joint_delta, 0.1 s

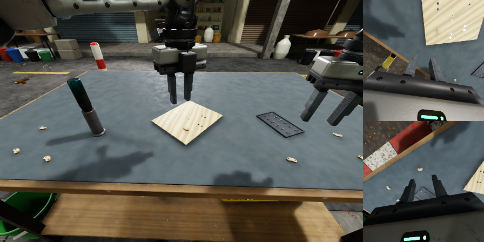R joints 130 61 -109 105 -67 101 -123, 394 -297 176, -1 0 -100, 24 97 0, 42. L joints 121 13 -102 77 -60 93 -89, 453 23 187, 0 0 -100, 48 -87 0, 30. Torso joints 230. Base. Camera 127 4 357, 80 4 -61, 5 -100 0

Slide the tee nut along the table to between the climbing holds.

R457527483504452460499500 L457468471442476470542500 B500500500
